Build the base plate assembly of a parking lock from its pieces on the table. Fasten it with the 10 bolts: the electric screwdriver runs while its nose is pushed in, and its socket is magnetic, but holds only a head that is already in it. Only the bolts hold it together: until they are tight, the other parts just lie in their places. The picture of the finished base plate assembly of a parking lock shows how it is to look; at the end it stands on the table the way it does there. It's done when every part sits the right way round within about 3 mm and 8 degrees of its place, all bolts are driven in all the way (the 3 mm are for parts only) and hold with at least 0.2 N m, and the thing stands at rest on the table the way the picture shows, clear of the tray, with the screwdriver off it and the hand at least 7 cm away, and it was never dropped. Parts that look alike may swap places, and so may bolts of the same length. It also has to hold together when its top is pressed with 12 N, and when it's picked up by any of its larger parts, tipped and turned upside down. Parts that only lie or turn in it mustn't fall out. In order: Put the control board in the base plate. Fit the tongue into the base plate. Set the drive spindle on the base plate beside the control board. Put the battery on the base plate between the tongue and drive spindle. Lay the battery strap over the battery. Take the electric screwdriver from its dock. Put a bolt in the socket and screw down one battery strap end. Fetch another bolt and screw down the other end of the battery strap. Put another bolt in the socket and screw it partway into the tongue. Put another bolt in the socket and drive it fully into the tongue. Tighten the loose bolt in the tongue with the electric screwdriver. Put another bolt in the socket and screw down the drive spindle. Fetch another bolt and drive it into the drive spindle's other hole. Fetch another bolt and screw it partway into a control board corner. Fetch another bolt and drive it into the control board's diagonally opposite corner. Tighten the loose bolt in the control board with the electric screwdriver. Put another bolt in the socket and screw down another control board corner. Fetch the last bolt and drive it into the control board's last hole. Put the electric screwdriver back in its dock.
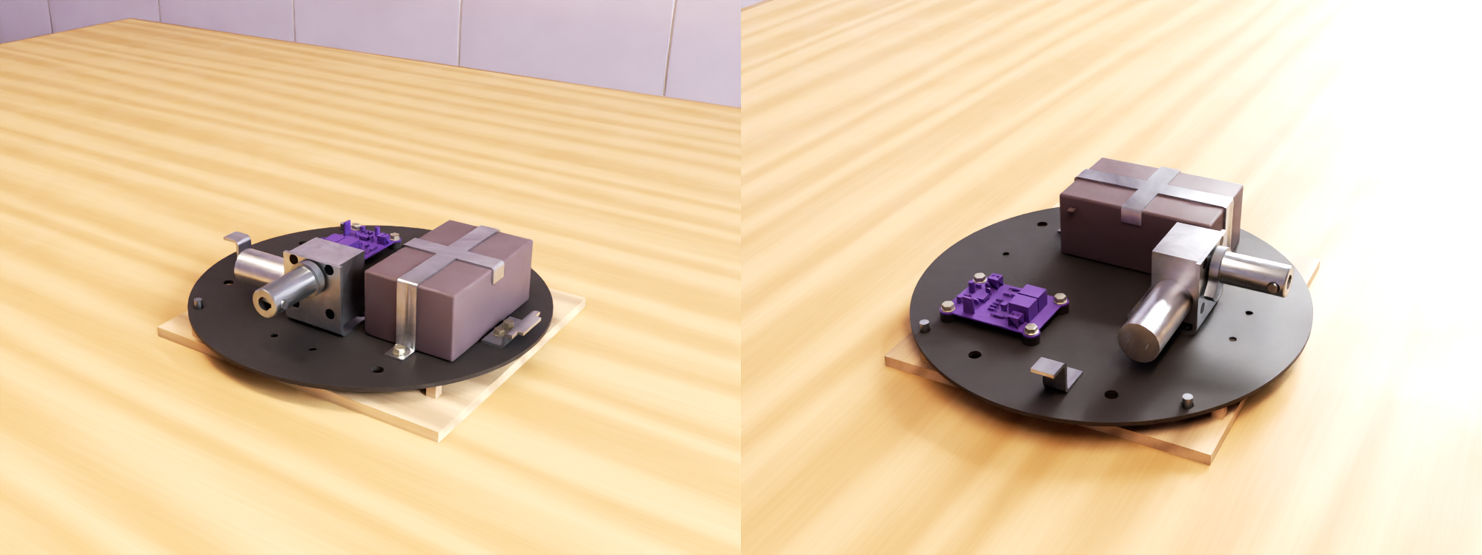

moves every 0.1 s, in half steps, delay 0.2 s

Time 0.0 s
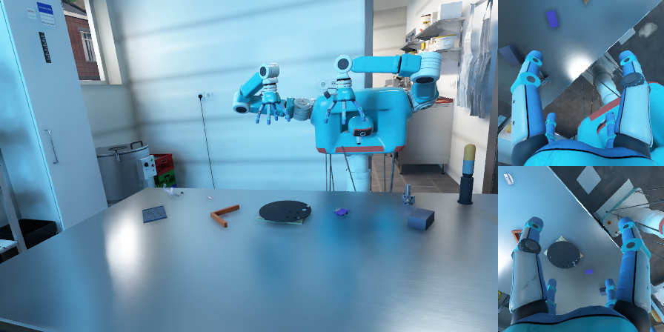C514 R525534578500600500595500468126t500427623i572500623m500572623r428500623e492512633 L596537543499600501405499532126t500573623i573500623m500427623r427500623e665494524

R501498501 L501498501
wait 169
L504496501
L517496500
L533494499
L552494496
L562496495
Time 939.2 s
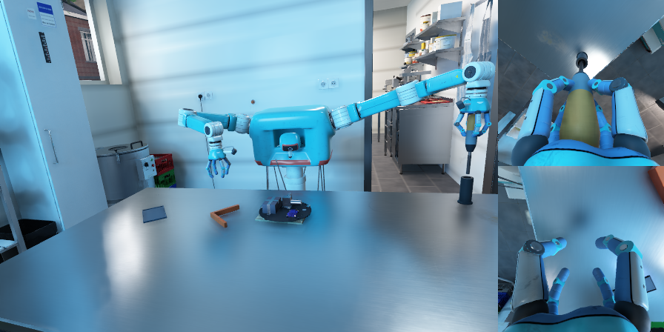C514 R458592580500600500412500452060t500463623i536500623m500536623r464500623e416526638 L698556505496600497406497534026t500522622i519500621m500482622r482500622e677518575

Li458496462m501541462r538492469
Li458496462m501541462r538492469
Li458496462m501541462r538492469
Li458496462m501541462r538492469
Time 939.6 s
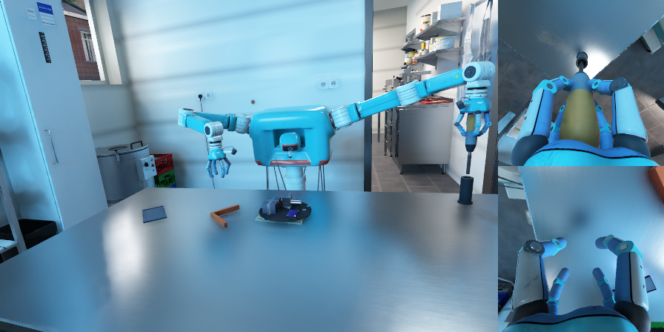C514 R458592580500600500412500452060t500463623i536500623m500536623r464500623e416526638 L698556505496600497406497534026t500522622i519500621m500482622r482500622e677518575

Li458496462m501541462r538492469
L499504501501500499500i458496462m501541462r538492469
L497518497504498496500i458496462m501541462r538492469
L497534497i458496462m501541462r538492469
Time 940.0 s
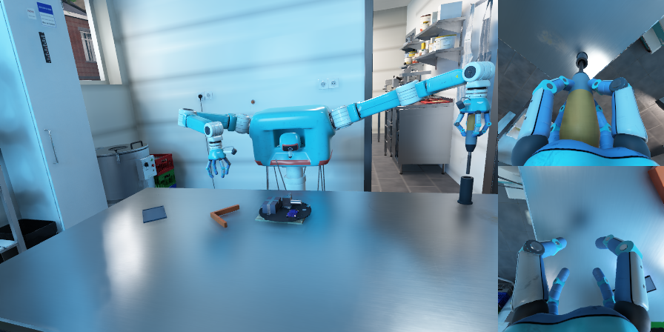C514 R458592580500600500412500452060t500463623i536500623m500536623r464500623e416526638 L698558505497600498406498534026t500522622i519500621m500482622r482500622e678518575

L499548501501500499500i458496462m501541462r538492469
L501554504i458496462m501541462r538492469
L501558504i458496462m501541462r538492469
L500556503i458496462m501541462r538492469
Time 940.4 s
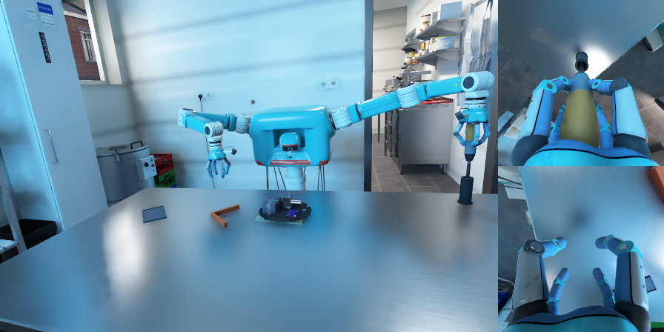C514 R458592580500600500412500452060t500463623i536500623m500536623r464500623e416526638 L698568505498600499406499533026t500522622i519500622m500482622r482500622e679521575

L499548501i458496462m501541462r538492469
L499534501i458496462m501541462r538492469
L500522500i458496462m501541462r538492469
L500514500i458496462m501541462r538492469
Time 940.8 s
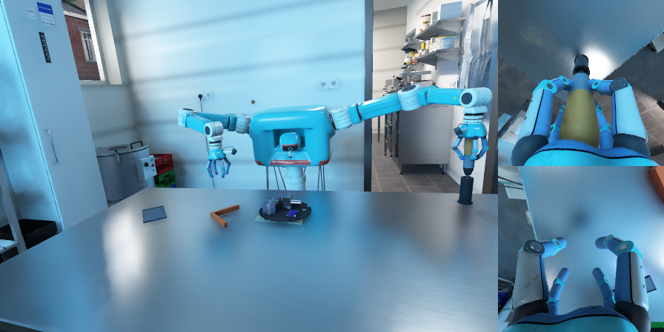C514 R458592580500600500412500452060t500463623i536500623m500536623r464500623e416526638 L698580505498600499406499533026t500522622i519500622m500482622r482500622e681524576

L501512501i458496462m501541462r538492469
L501506501i458496462m501541462r538492469
Li458496462m501541462r538492469
Li458496461m501541462r538492469
